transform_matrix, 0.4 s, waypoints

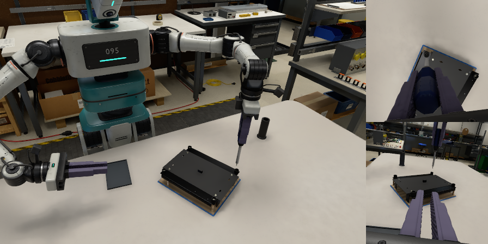R 427 -131 167, 17 97 -15, 99 -17 0, 14. L 542 349 229, 0 -1 -100, 86 -50 0, 29. Base. Camera 1091 -165 782, -74 37 -57, 43 90 2
right matrix: 0.020 0.986 0.166 0.427 0.147 -0.167 0.975 -0.131 0.989 0.004 -0.148 0.167; gripper: 0.014
left matrix: 0.503 0.864 0.000 0.542 0.864 -0.503 -0.006 0.349 -0.006 0.003 -1.000 0.229; gripper: 0.029
base: 0.000 0.000 0.000

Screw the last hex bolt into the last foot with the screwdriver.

right matrix: 0.025 0.986 0.163 0.427 0.151 -0.165 0.975 -0.131 0.988 0.001 -0.153 0.167
left matrix: 0.498 0.867 0.004 0.544 0.867 -0.498 -0.004 0.357 -0.001 0.005 -1.000 0.215; gripper: 0.000
